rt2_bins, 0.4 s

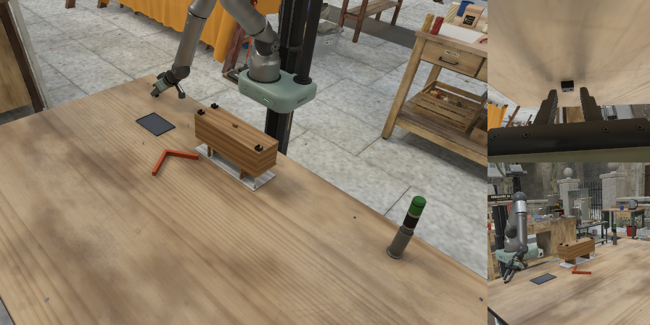R 460 -281 786, 15 -69 -71, 98 21 0, 34. Base. Camera 1247 1006 1620, -57 -51 -65, -70 71 6

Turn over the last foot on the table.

0 127 128 122 128 128 127 176 128 128 128
